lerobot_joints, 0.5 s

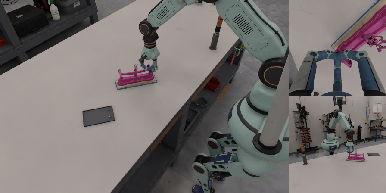R joints -3 38 91 1 46 25, 508 35 82, -8 2 -100, 92 -39 -8, 0, tips 0 -6 132, 5 2 132, -5 3 131. Torso joints 253. Base. Camera -11 782 836, 41 -55 -73, -80 -60 -1
{"j1.pos": -3.1, "j2.pos": 38.1, "j3.pos": 90.9, "j4.pos": 1.2, "j5.pos": 46.3, "j6.pos": 25.4, "grip.pos": 0, "thumb_x.pos": 0.0, "thumb_y.pos": -6.2, "thumb_z.pos": 131.5, "index_x.pos": 5.1, "index_y.pos": 2.3, "index_z.pos": 131.6, "middle_x.pos": -4.5, "middle_y.pos": 2.5, "middle_z.pos": 131.3, "t1.pos": 253.1, "forward.pos": 0.0, "left.pos": 0.0, "turn_left.pos": 0.0}

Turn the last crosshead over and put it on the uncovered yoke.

{"j1.pos": -3.3, "j2.pos": 38.2, "j3.pos": 90.9, "j4.pos": 0.7, "j5.pos": 45.9, "j6.pos": 26.0, "grip.pos": 0, "thumb_x.pos": 0.0, "thumb_y.pos": -4.2, "thumb_z.pos": 130.5, "index_x.pos": 1.2, "index_y.pos": 1.3, "index_z.pos": 129.4, "middle_x.pos": -1.0, "middle_y.pos": 0.7, "middle_z.pos": 128.5, "t1.pos": 253.0, "forward.pos": 0.0, "left.pos": 0.1, "turn_left.pos": 0.0}
